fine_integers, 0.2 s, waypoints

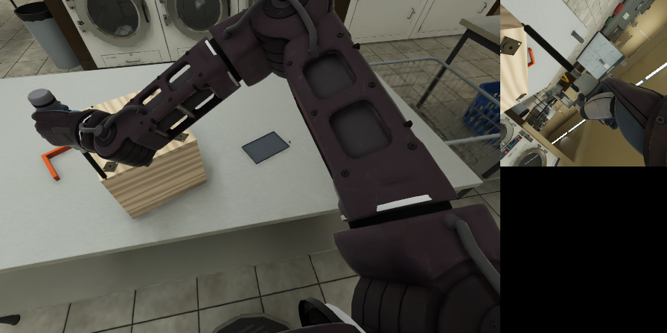R 579 114 356, 100 0 -9, -1 99 -13, 0, tips 29 53 86, 16 30 59, 4 29 59, -7 26 55, -18 25 53. Base. Head -26 51. Camera 120 -34 635, 56 -27 -78, -44 -90 0
57904,11353,35641,-1031,16612,-978,0,2947,5329,8614,1619,2997,5893,446,2864,5867,-745,2551,5498,-1790,2484,5342,0,0,0,-4503,8972

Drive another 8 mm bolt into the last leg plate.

60434,10337,35051,-927,16691,-962,0,2842,5557,8520,1674,3895,4591,382,3852,5056,-837,3536,4574,-1783,3375,4028,-9,24,-1,-4484,8970
